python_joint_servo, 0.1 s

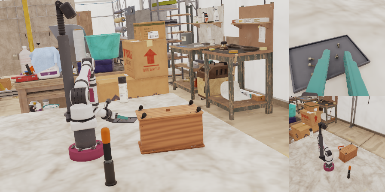R joints -74 62 116 -160 76 -23, 271 432 27, 76 51 -41, 56 -83 0, 25. Camera -60 -1504 608, 23 95 -22, 96 -25 -8
arm.servo_j([-1.298, 1.083, 2.021, -2.787, 1.331, -0.401])
arm.gripper.move(0.025)

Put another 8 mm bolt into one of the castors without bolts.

arm.servo_j([-1.298, 1.092, 2.003, -2.769, 1.322, -0.406])
arm.gripper.move(0.015)
